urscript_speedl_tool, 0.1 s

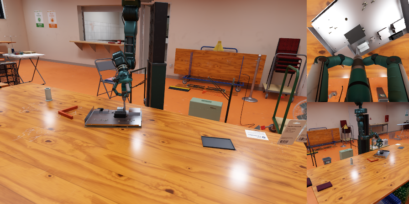R -161 369 1115, 2 100 -1, -53 2 85, 24, tips 0 -20 136, 18 11 136, -17 10 136. Base. Camera 494, 2 34 94, 100 -5 0

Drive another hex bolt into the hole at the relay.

speedl(in_tool([0.011, -0.003, -0.001, 0.00, 0.00, 0.00]), a=5)
rq_move(240)
set_thumb([0.000, 0.000, 0.000])
set_index([0.000, 0.000, 0.000])
set_middle([0.000, 0.000, 0.000])
set_base([0.000, 0.000, 0.00])
